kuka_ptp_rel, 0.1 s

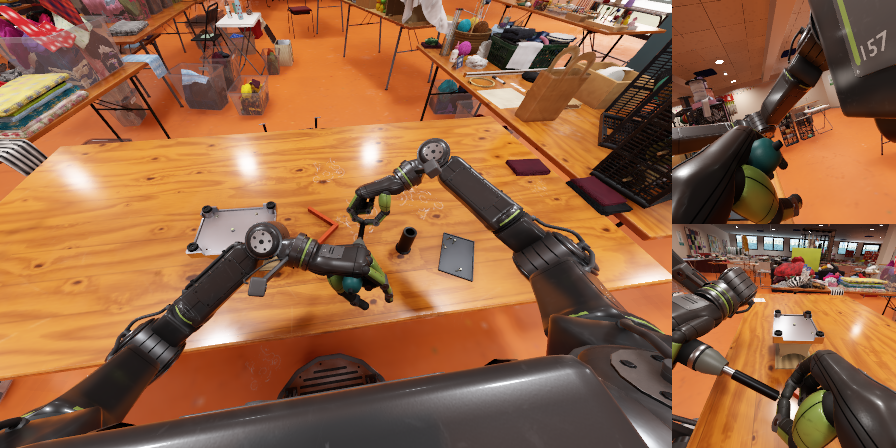R joints 48 41 -44 90 110 -82 -23, 421 -121 175, -49 32 -81, 38 92 13, 0, tips 19 41 105, 19 54 106, 6 45 63, -10 43 56, -22 42 51. L joints 31 20 -50 117 100 -63 -30, 228 -100 206, -47 -52 -71, 6 79 -62, 20, tips 15 -22 124, 15 -72 125, 7 -44 74, -10 -37 71, -22 -33 68. Torso joints 409. Base. Head -8 52. Camera 98 -11 611, 61 -8 -79, -14 -99 0

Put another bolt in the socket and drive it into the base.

R: PTP_REL {A1 -2.94, A2 0.46, A3 2.25, A4 0.50, A5 2.09, A6 2.31, A7 -2.69}
L: SET_middle({middle_x -1.1, middle_y 0.1, middle_z -0.2})
